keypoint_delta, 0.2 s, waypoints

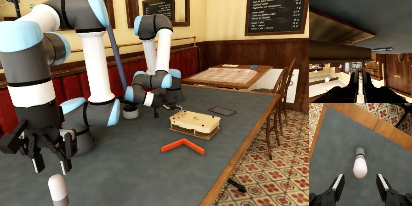R -246 263 402, 0 100 1, -98 -1 19, 61. L 103 401 1104, 93 36 5, -5 0 100, 6. Camera 1257, -2 32 95, 100 6 0

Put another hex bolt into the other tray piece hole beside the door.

R500500500504500499495500501 L499505500500500494499500505
